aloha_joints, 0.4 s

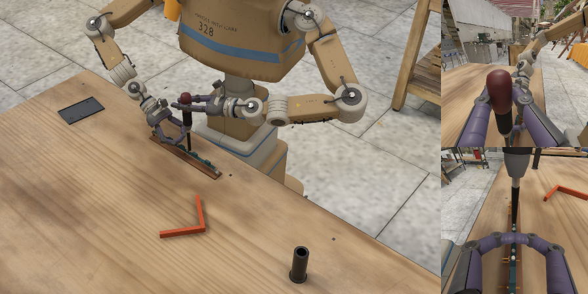R joints 66 32 -100 99 -13 2 149, 378 17 56, 12 86 -50, 99 -14 0, 0, tips 0 -6 129, 0 4 130. L joints 57 52 -77 118 -11 14 152, 365 33 232, 14 -98 -11, -99 -14 2, 9, tips 0 -11 149, 0 -37 157. Torso joints 456. Base. Camera 1352 844 1178, -61 -42 -67, -56 83 -1
[0.988, 0.915, -1.338, 2.064, -0.184, 0.251, 2.659, 0.07, 0.000, -0.011, 0.149, 0.000, -0.037, 0.157, 1.151, 0.562, -1.752, 1.722, -0.232, 0.038, 2.601, 0.00, 0.000, -0.006, 0.129, 0.000, 0.004, 0.130, 0.456, 0.000, 0.000, 0.000]

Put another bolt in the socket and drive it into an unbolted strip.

[0.982, 0.912, -1.341, 2.052, -0.183, 0.258, 2.646, 0.00, 0.011, -0.057, 0.109, -0.012, 0.020, 0.144, 1.151, 0.562, -1.752, 1.722, -0.231, 0.038, 2.601, 0.00, 0.000, -0.005, 0.128, 0.000, 0.001, 0.127, 0.456, 0.000, 0.000, 0.000]
